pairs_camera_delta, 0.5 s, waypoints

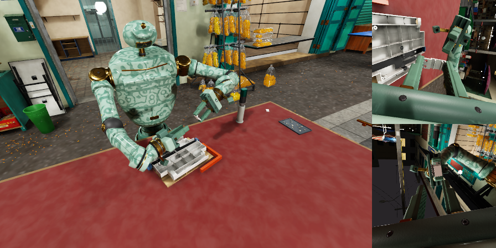R -11 19 698, 71 -50 50, -61 -7 79, 28. L 58 -34 758, -62 74 -26, -52 -64 -56, 35. Base. Camera 598, -5 -83 -55

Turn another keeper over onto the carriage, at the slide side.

R: position x=+10 y=-13 z=+4 rotation rx=+10.3 ry=+0.4 rz=-2.9 | L: position x=-16 y=+1 z=-27 rotation rx=-8.2 ry=-4.5 rz=+6.5 grip=-10 | base forward=+0 left=+0 turn_left=+0.0
